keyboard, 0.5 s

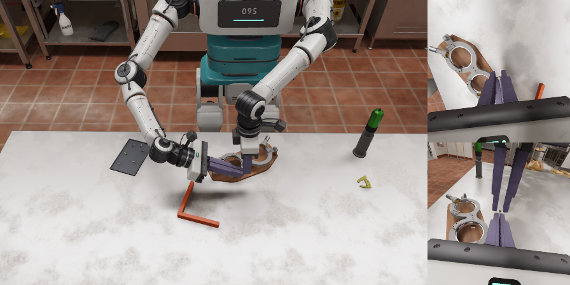R 84 906 690, 92 40 -1, -1 0 -100, 2. L 106 879 690, 4 100 0, 0 0 -100, 14. Base. Camera 984, 0 74 67, 100 0 0

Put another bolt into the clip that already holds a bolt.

R> x2 L> a1 x10
